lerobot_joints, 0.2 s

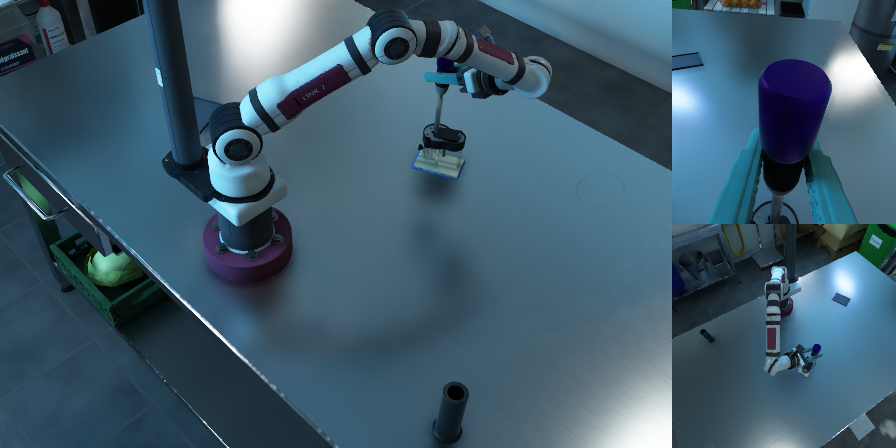R joints 33 53 67 12 121 10, 454 -64 223, 8 88 -46, 100 -9 1, 29. Camera -563 -808 1102, 48 49 -73, 72 -70 1
{"j1.pos": 32.7, "j2.pos": 52.9, "j3.pos": 66.6, "j4.pos": 11.6, "j5.pos": 120.5, "j6.pos": 9.6, "grip.pos": 37}

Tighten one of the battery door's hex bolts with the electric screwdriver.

{"j1.pos": 32.7, "j2.pos": 53.1, "j3.pos": 66.8, "j4.pos": 11.5, "j5.pos": 119.7, "j6.pos": 9.9, "grip.pos": 0}
